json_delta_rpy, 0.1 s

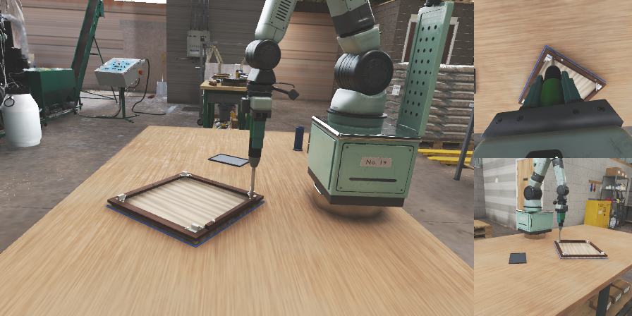R 284 31 187, 0 -1 -100, -9 100 -1, 35. Camera 373 879 396, -4 -96 -29, -100 3 5

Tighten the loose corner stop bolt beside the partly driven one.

{"arm": {"position": {"x": 0.3, "y": -0.3, "z": -1.1}, "grip": 0.27}}
